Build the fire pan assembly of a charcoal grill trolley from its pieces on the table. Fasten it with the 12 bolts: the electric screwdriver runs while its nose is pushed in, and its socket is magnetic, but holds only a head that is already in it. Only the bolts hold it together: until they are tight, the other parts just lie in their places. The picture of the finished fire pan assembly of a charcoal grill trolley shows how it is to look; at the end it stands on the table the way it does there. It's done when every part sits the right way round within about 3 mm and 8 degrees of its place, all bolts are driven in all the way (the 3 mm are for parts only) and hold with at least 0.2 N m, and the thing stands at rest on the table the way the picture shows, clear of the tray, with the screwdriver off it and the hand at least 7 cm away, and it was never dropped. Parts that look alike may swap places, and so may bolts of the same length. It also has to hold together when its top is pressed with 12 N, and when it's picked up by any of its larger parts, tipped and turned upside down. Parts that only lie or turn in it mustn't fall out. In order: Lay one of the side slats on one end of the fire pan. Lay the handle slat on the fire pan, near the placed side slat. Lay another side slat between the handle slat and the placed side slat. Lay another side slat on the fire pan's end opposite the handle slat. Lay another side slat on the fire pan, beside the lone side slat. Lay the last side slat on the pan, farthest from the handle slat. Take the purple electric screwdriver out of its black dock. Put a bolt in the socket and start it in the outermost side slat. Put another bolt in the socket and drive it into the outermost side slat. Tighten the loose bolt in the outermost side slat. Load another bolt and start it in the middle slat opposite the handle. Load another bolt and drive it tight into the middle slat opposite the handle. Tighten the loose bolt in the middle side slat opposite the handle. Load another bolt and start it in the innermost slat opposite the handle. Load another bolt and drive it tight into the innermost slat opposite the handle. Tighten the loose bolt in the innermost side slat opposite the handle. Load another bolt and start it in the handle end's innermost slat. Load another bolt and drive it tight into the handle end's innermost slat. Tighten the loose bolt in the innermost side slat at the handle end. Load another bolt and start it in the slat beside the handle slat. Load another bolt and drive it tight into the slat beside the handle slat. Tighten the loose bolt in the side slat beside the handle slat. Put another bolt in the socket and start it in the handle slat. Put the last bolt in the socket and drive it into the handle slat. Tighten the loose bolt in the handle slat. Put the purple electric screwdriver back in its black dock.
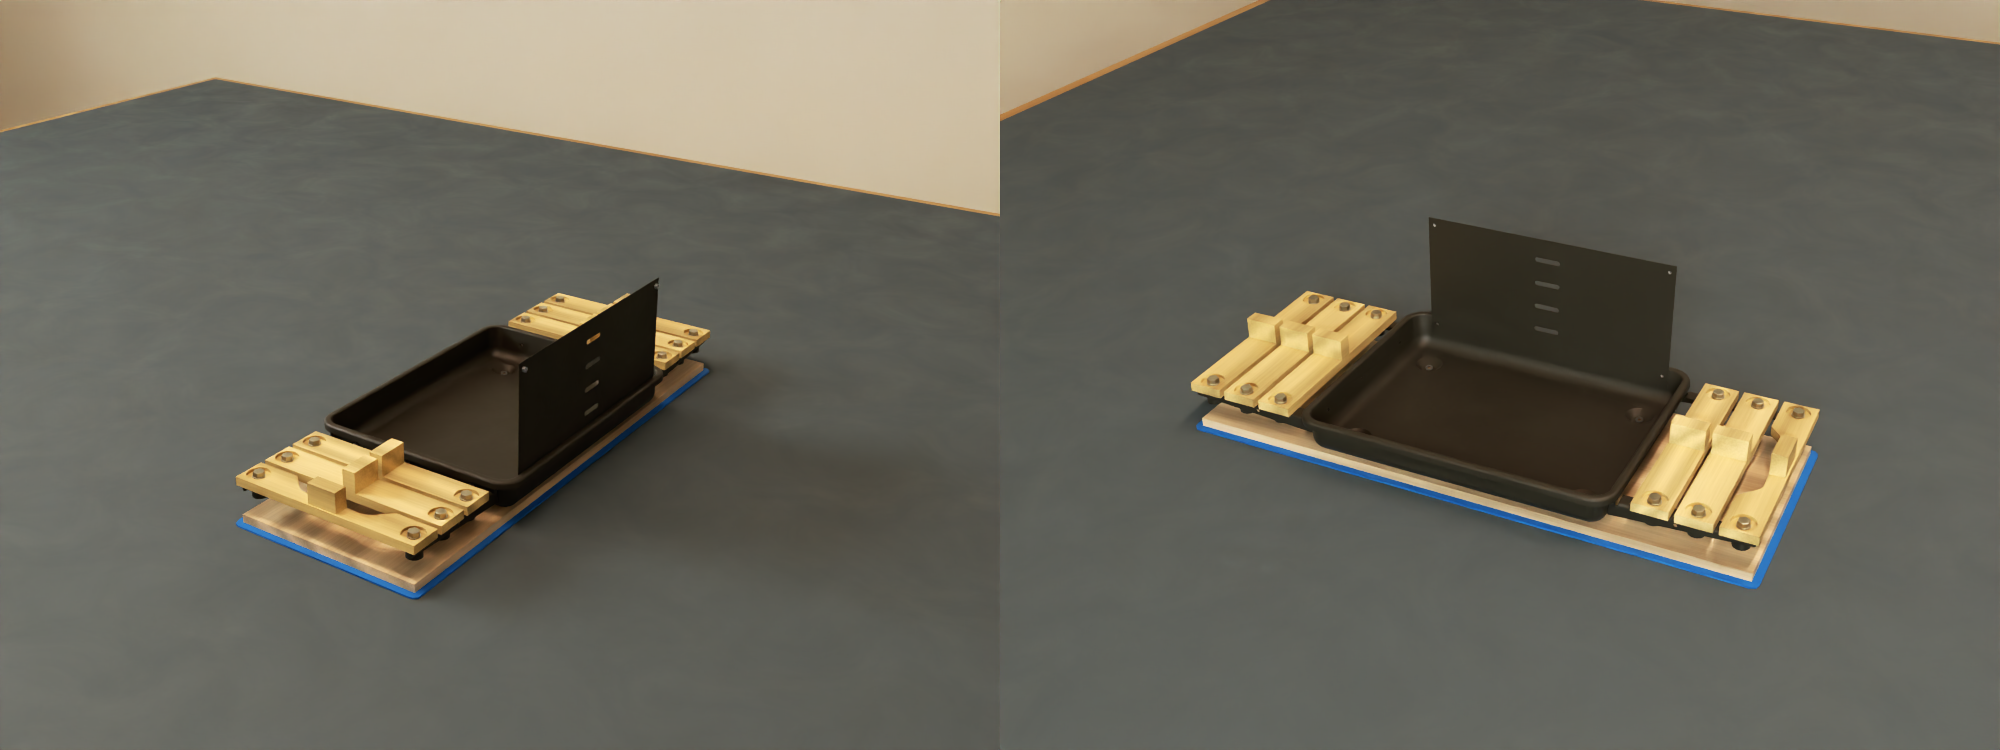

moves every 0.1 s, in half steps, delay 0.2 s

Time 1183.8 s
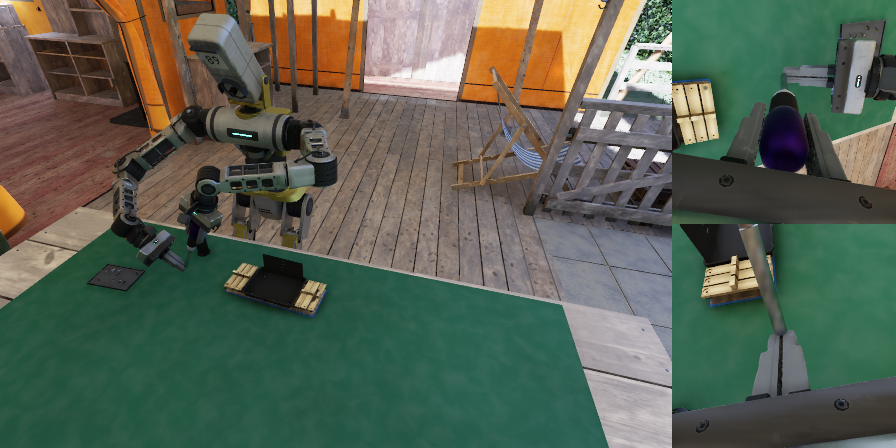C536 R383698455576561479474499403001e316652533 L399662450459591510422460547035e491612463

L500496500500500500500
R491498504 L503488499
R480486506 L508476498
R469478509506506502500 L517466499499500497500
R463476510518514502500 L526462507498500492500
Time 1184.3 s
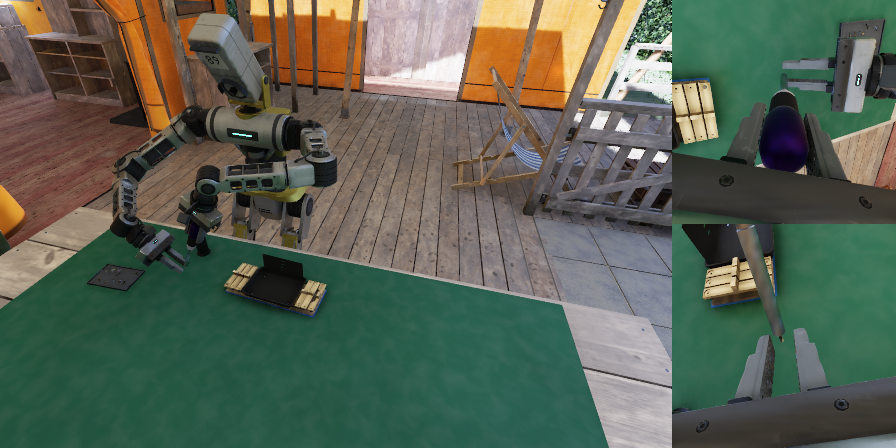C536 R382697455577561479474500403020e316652533 L399661451459591510422459547035e491612463

R460480508534526503500e479464508 L538468522496500483500
R458484507547538501500 L551482539493500474500
R458490507553546503490 L558500558491500469500e508458510
R455496507553548503500 L559516571492500464500
R455498504553550503500 L556532573493500467500
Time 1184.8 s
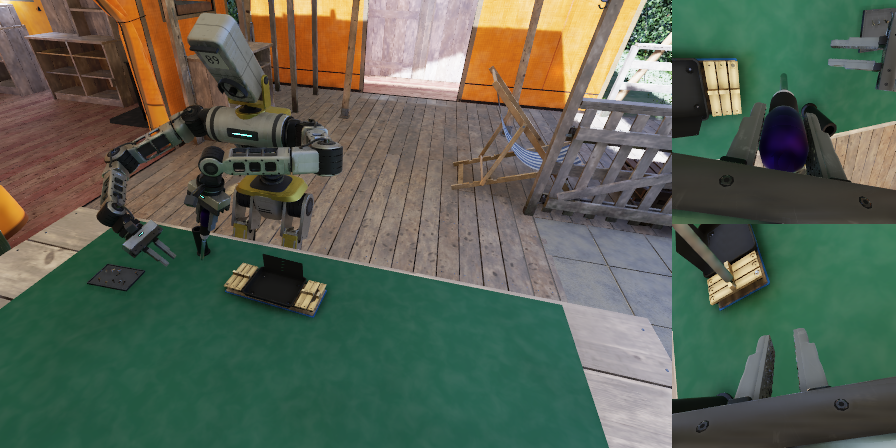C536 R373692457572566480456521413020e311645536 L408655455471595507417471548035e495605464

R456500503552552504500 L551544565493500470500
R458502502549554505500 L541550552497500479500
R459504505547554504500 L525550535499500490500
R457504504544556504500 L513544517500500496500
R458504502543558506500 L503532507
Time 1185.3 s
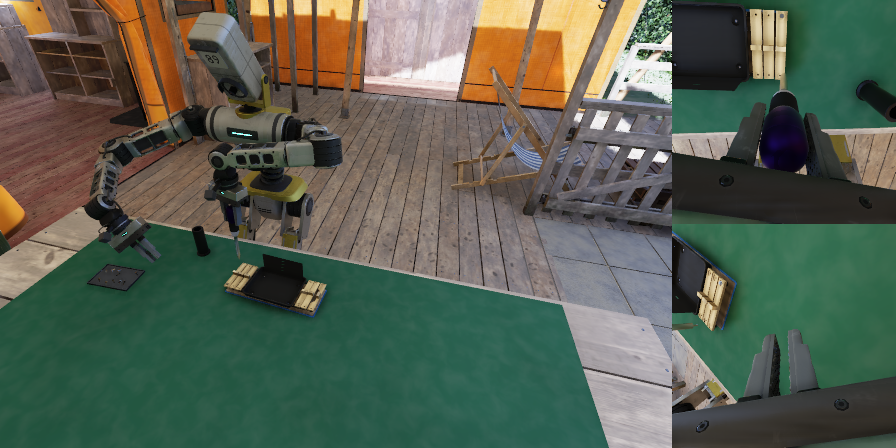C536 R361691458561577483424552462010e308637536 L422664472498600499413498549035e494600465

R457504501542558505500 L501518503
R457504501541560507500 L500506500
R458506502540562508500
R460506500536562506500
R460506500533562507500
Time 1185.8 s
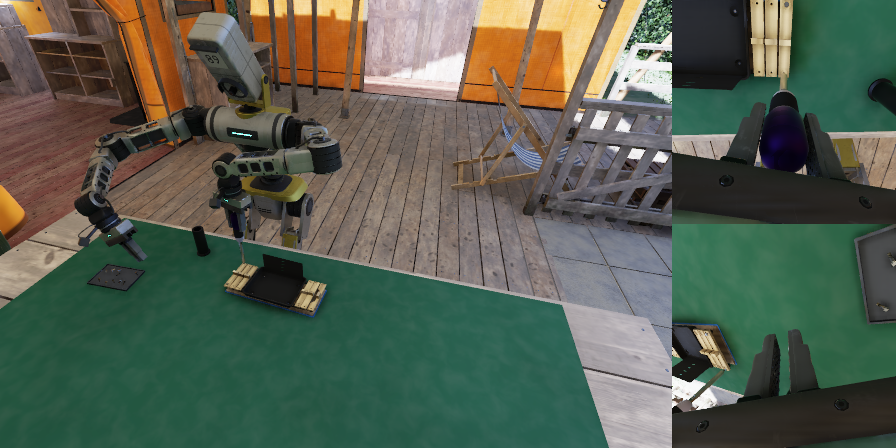C536 R348693459548587487421549536010e307632536 L424672475500600500413500549035e494603464

R457506501532564509500
R457508501532564509500
R456510503530566509500
R456510503527566510500e500482493
R457508501524566511500 Le499494502
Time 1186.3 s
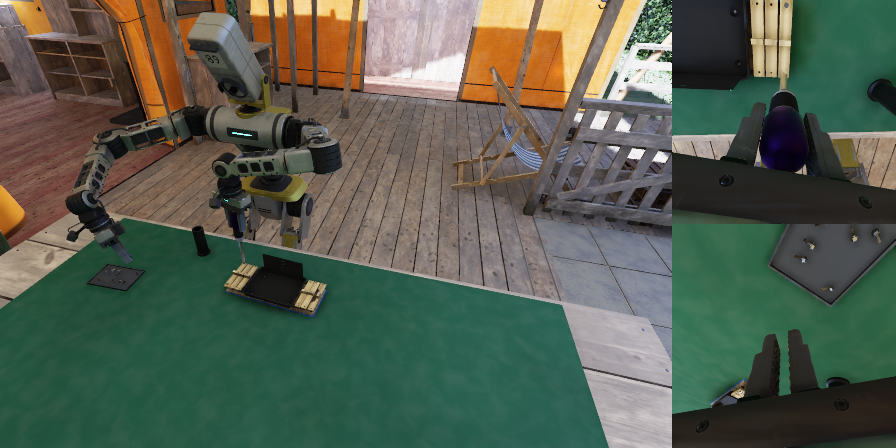C536 R336695459535593491457525587010e307629535 L424672475500600500413500549035e494603464

R458508499523568512500
R458510499521568511500
R457514501519570512500
R455514500516570512500
R456516498516570512500
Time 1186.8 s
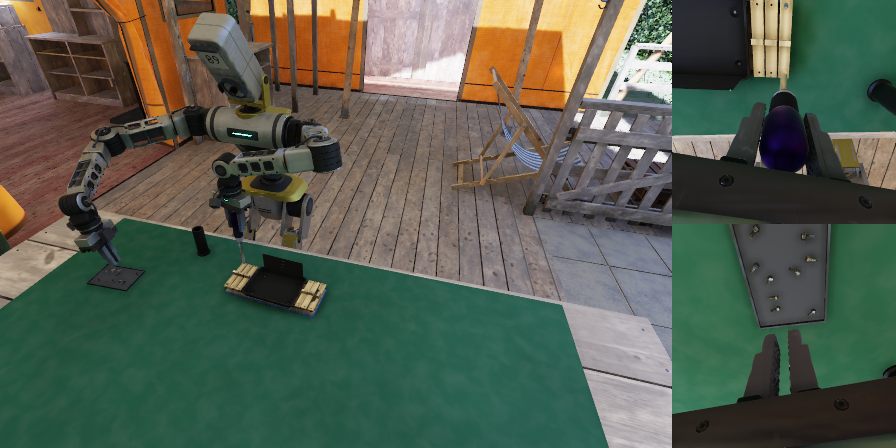C536 R324698460520598494518502598010e307625533 L423672475500600499413500549035e494603465

R456518498513570513500
R455522500510570514500
R454526502508570514500
R458536502506556513500
R464546501504534509500
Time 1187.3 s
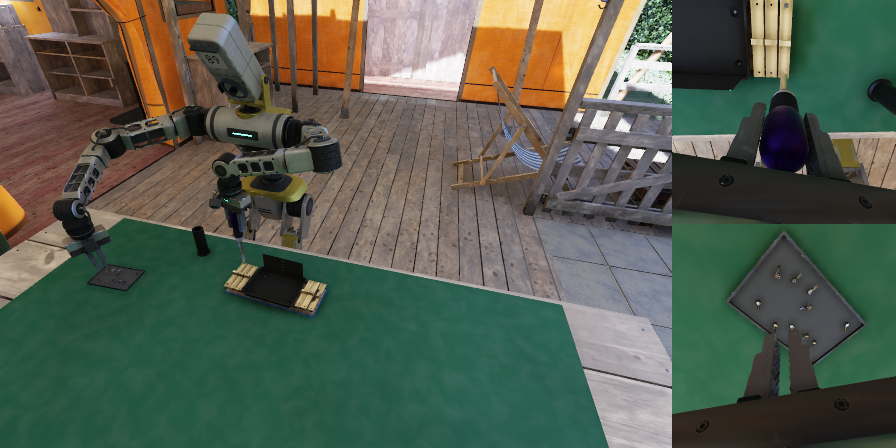C536 R313702460507600498571496571010e309625530 L424672475500600500413500549035e494603465

R476546501502516504500
R488536500
R497522498
R500510500
R500502500
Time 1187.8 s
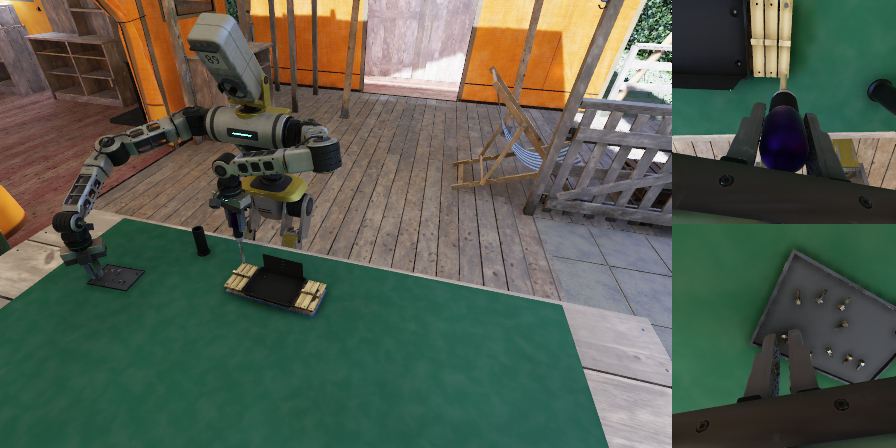C536 R305714460501600500588499547010e312631526 L423672475500600500413500549035e494603465

hold
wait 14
L498500499
L499502497
hold
L500502500
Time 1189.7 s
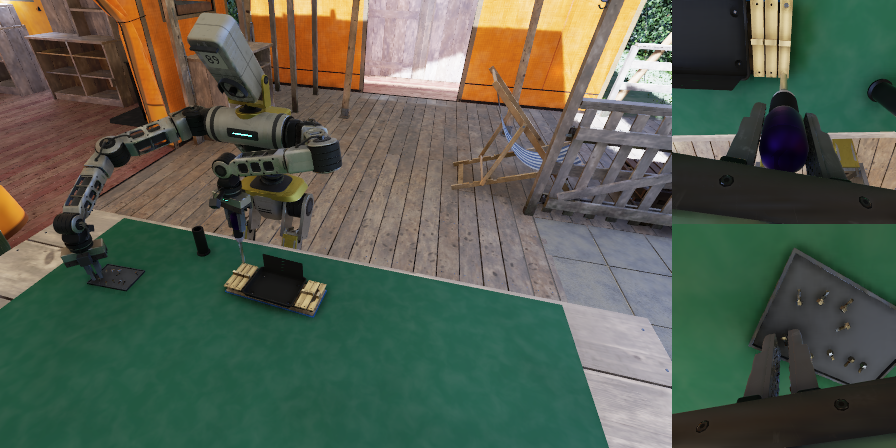C536 R305714460500600500588500547010e313631526 L423672475500600500413500549035e493603465

L499504502
hold
L502500501
L500500500
hold
